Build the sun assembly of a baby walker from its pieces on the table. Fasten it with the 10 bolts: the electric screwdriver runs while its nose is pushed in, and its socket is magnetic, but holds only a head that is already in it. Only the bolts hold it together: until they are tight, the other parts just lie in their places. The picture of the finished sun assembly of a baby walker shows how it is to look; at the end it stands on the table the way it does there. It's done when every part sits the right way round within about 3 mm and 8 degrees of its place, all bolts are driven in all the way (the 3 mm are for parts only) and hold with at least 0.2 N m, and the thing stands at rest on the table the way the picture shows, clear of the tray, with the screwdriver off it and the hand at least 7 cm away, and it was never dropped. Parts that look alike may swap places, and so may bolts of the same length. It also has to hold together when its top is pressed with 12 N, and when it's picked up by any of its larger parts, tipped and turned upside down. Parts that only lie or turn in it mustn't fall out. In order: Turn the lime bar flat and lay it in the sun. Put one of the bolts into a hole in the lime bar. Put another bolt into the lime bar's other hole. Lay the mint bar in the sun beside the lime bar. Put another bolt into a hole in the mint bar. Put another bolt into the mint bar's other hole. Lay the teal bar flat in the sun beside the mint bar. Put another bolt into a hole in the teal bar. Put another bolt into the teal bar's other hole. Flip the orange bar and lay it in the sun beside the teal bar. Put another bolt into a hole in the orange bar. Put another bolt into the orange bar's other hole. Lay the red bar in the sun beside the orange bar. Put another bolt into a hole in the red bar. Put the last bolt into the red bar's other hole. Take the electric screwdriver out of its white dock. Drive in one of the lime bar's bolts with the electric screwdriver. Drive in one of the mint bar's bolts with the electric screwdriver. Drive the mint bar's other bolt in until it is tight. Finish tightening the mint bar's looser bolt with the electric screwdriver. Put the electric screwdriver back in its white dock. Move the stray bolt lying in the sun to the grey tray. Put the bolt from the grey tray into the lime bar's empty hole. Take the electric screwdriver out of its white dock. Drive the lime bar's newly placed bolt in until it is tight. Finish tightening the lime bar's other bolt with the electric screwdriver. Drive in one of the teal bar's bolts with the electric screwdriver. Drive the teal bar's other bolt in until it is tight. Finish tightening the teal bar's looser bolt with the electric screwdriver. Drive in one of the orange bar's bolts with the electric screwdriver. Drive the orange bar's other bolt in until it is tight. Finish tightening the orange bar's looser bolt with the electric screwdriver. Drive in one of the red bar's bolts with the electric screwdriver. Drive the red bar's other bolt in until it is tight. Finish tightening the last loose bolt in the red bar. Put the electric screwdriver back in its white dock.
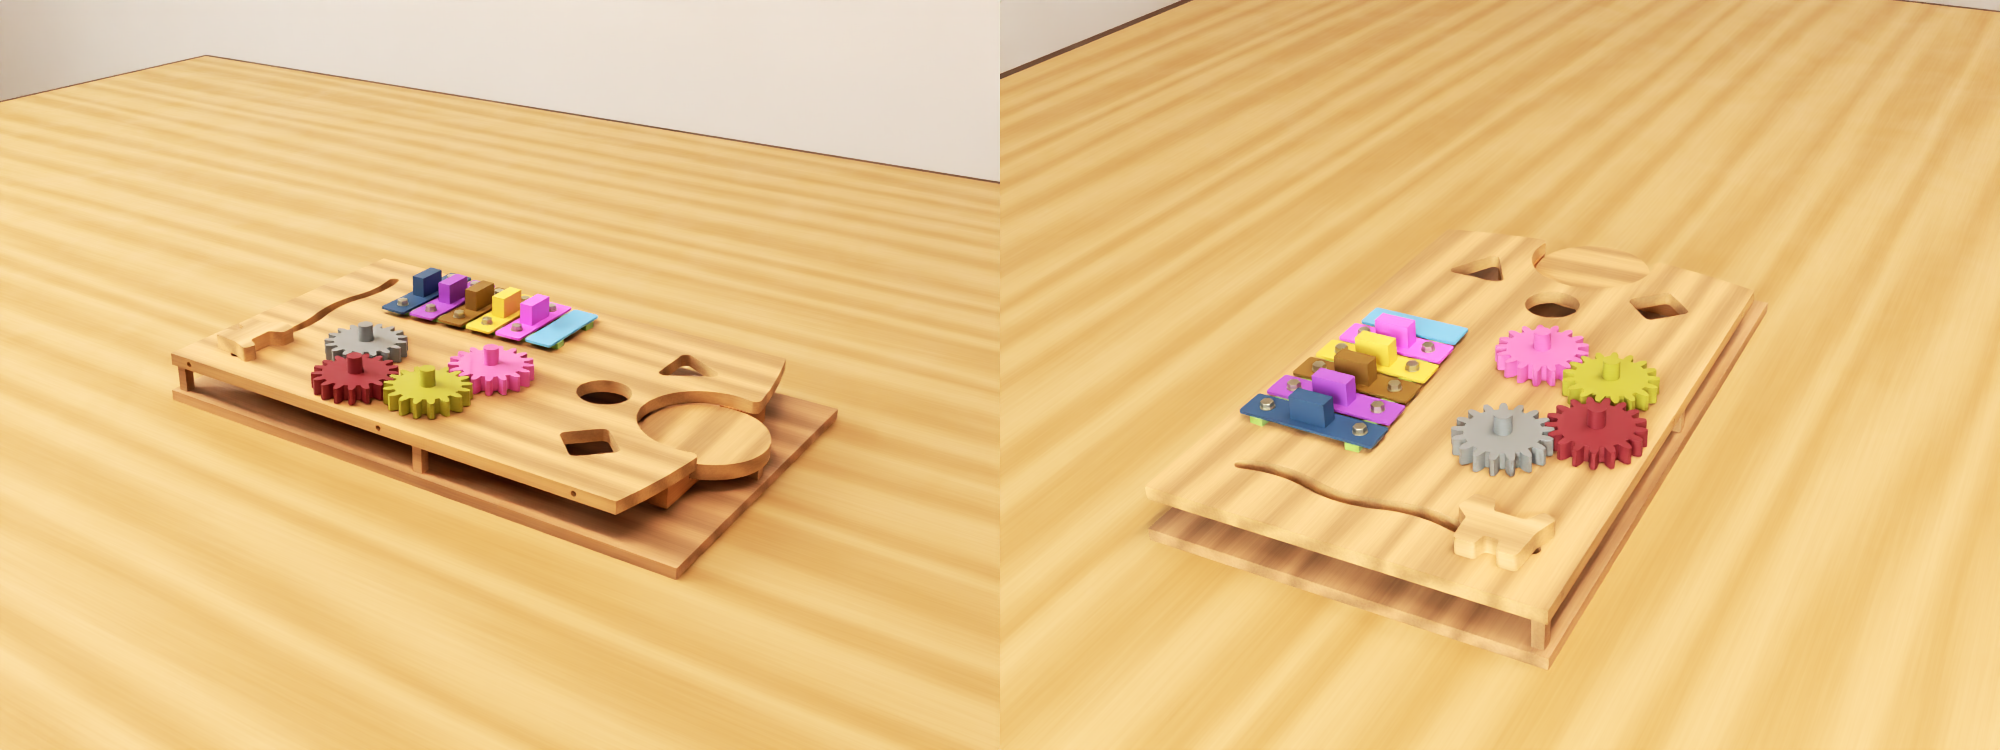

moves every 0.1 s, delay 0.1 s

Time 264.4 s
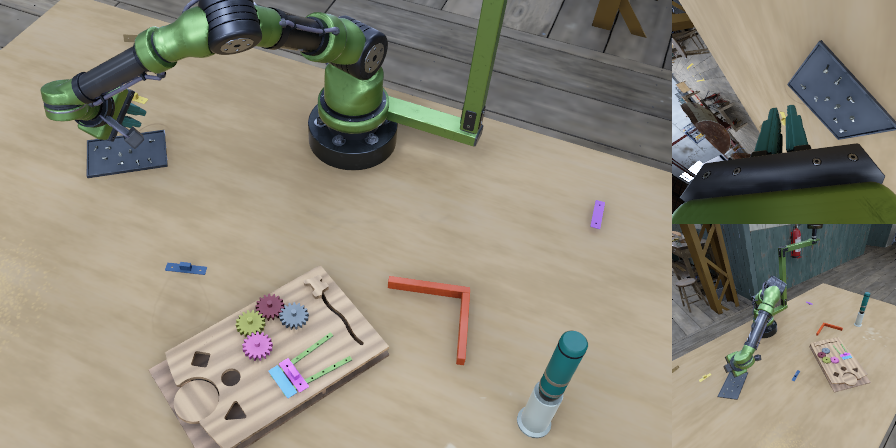C550 R409724504525573563450566443012e463645462

R508502506510529515500e496516490
R509502505510529514500
R508502505511529514500
R507501505512529513500
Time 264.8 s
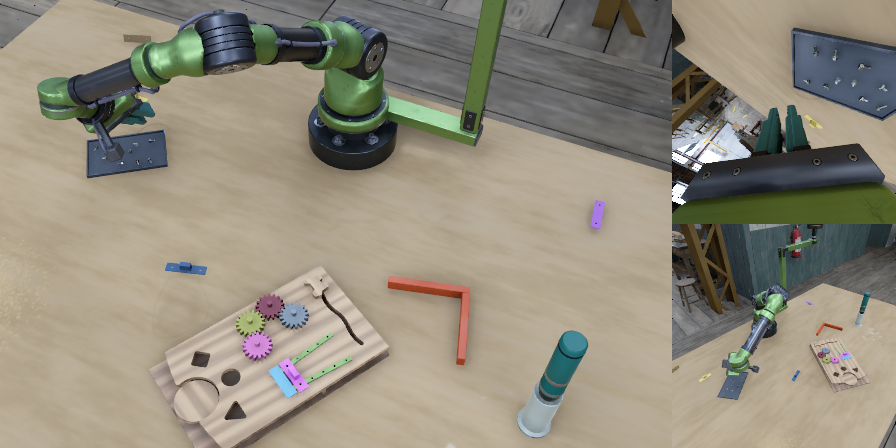C550 R413725506536571561419556484012e461652458

R508501505513529512500
R509502506514529512500
R510502506515529511500
R510501506515529509500
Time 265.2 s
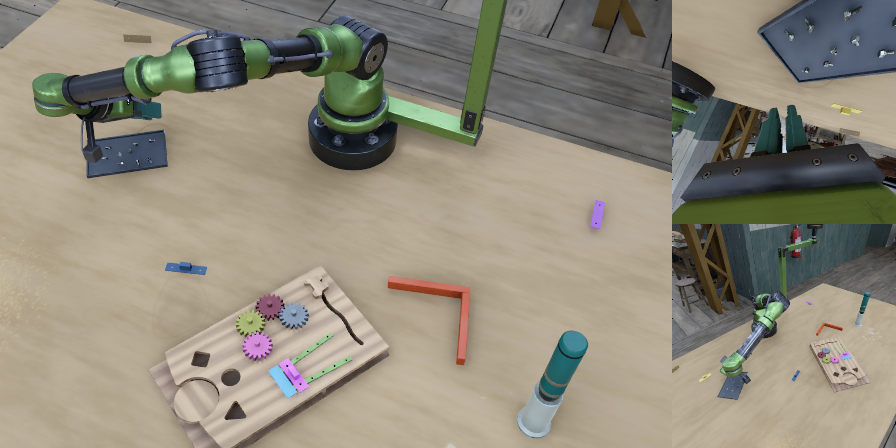C550 R417726508550567555413537533012e457659456

R509501505516528508500
R508501504515525507500
R507502503513522506500
R505501503511517504500
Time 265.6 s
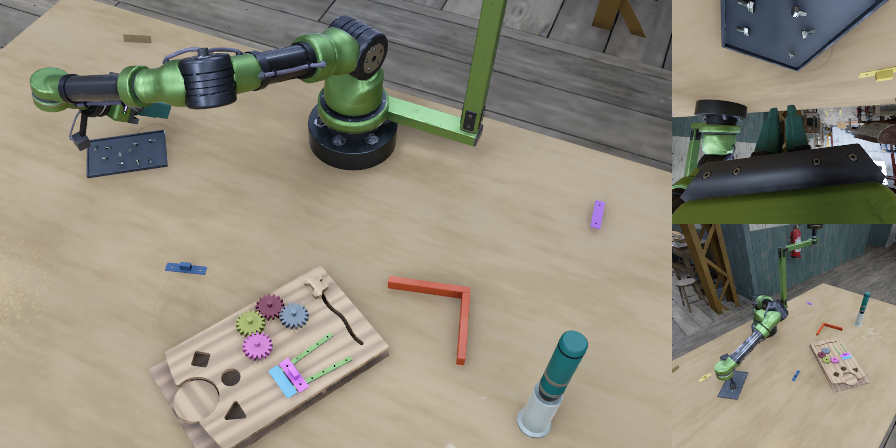C550 R421727510563562546433514573012e453666457

R504500502508511502500
R502500501504507502500
R501501501502504501500
R501501500501502500500
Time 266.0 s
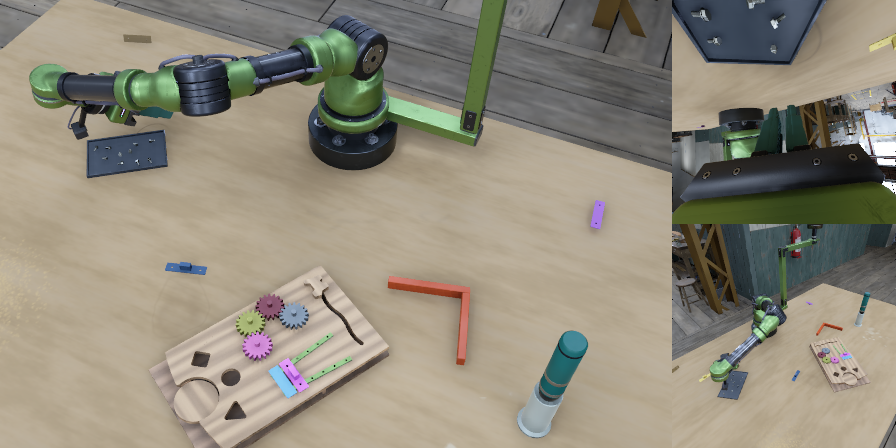C550 R423727511569559541447502585012e451670458

R500500500
hold
hold
hold
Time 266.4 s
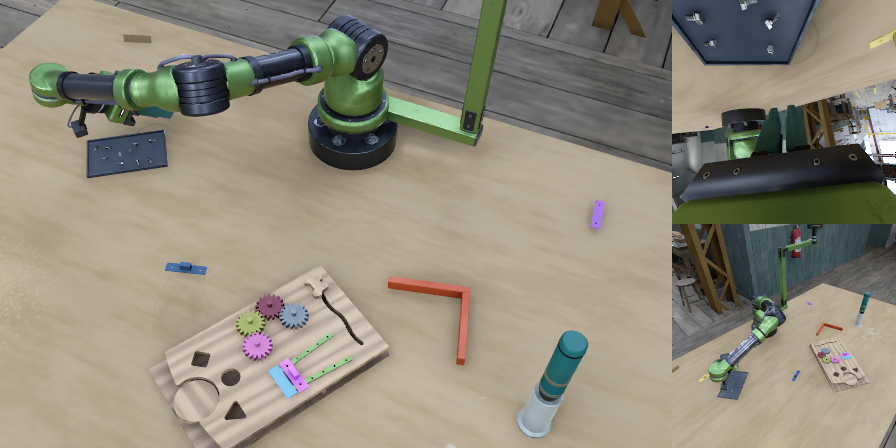C550 R423727511570559540450501586012e450670458

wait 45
R499502499
R496506497
R490512494
R484519491
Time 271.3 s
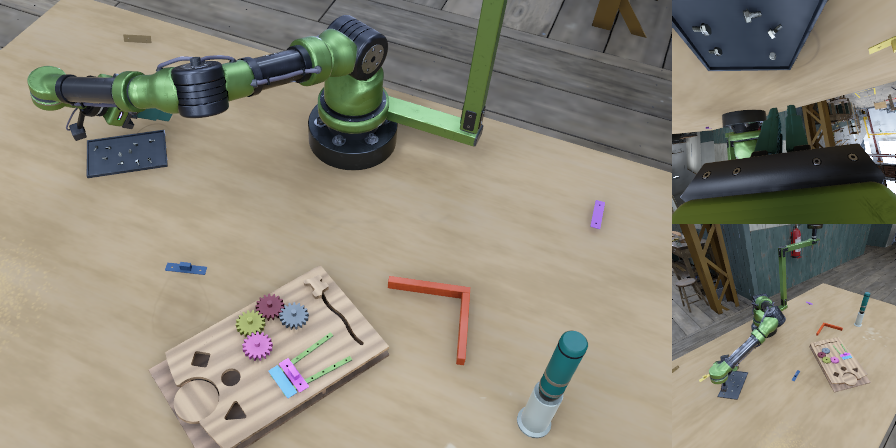C550 R421729510570559540450501586012e450671459

R482521491
R485518492
R490514494
R495511497
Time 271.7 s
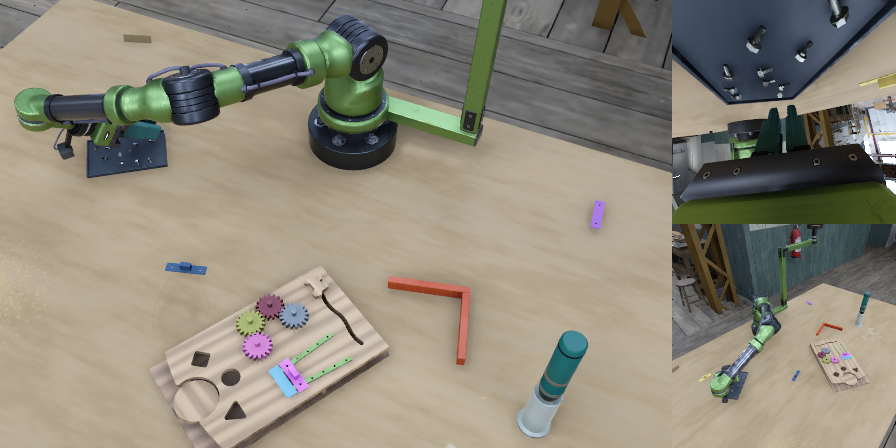C550 R414737507570559540450501586012e445678463

R498508499
R499506500
hold
R500501500
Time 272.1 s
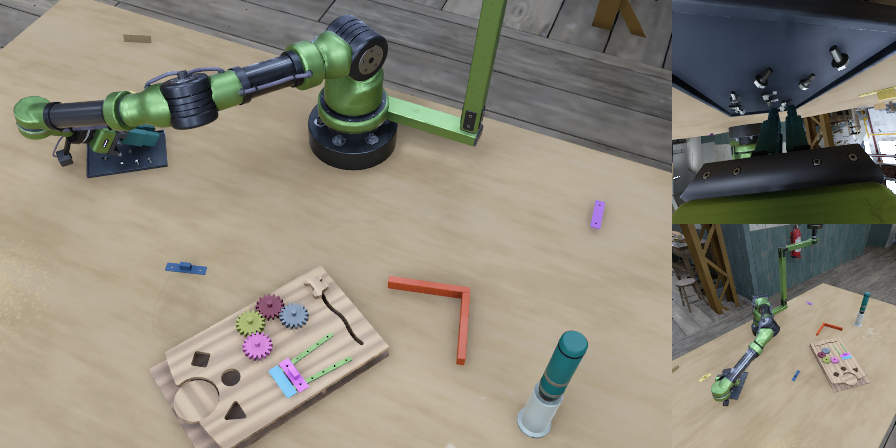C550 R413740506570559540450501586012e444681464

hold
hold
hold
hold
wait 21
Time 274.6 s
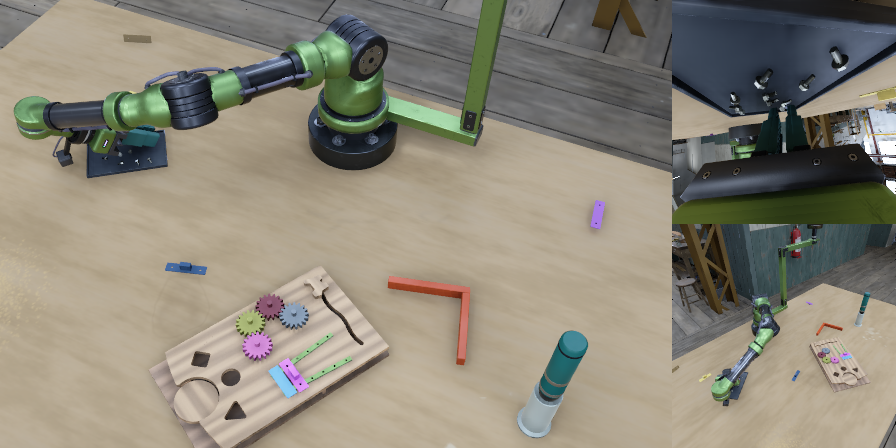C550 R413740506570559540450501586012e444681464

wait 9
R500501500500501500488
hold
R500501500500500500500
hold
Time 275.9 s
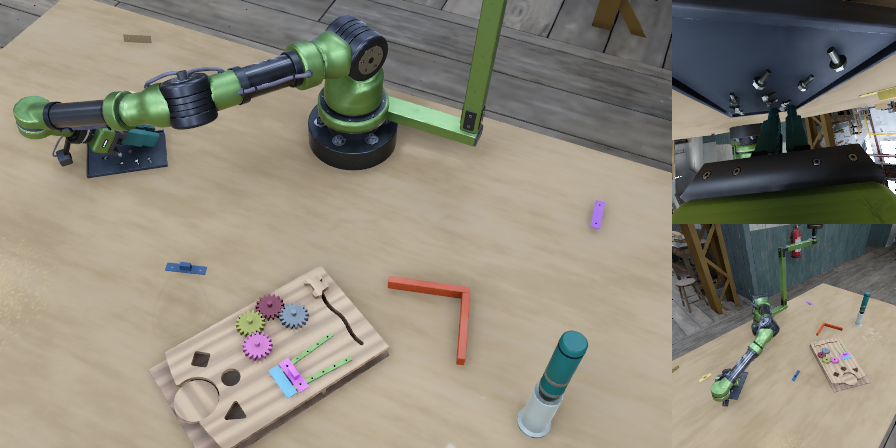C550 R413740506570559540450501587012e444681464

hold
hold
hold
hold
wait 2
